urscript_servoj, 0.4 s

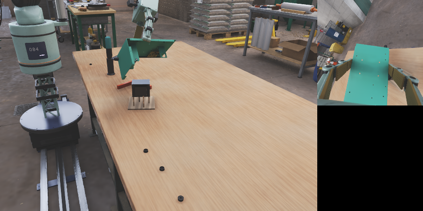R joints -36 58 69 -66 50 -10, 1053 449 271, 68 -37 -64, -72 -14 -68, 137. Torso joints 155. Base. Camera 2036 119 538, -82 34 -46, 39 92 0
servoj([-0.6266, 1.0112, 1.1984, -1.1495, 0.8654, -0.1745])
rq_move(56)
set_torso([0.155])
set_base([0.000, 0.000, 0.0000])

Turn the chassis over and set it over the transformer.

servoj([-0.6217, 1.0093, 1.2311, -1.1872, 0.8289, -0.4247])
rq_move(81)
set_base([0.000, 0.000, -0.0001])
